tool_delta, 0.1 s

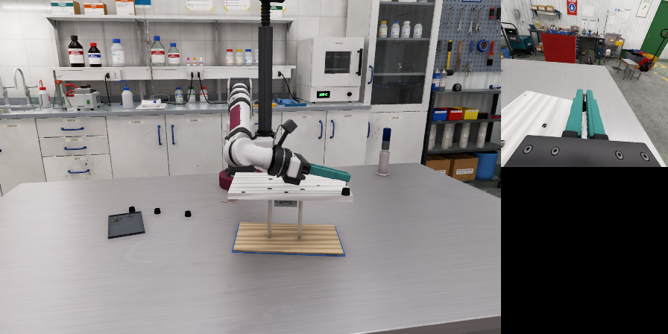R 210 246 761, 96 26 10, 11 0 -99, 6. Camera 449, 0 28 96, 100 1 0

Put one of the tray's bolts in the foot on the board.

R496500501500500500494
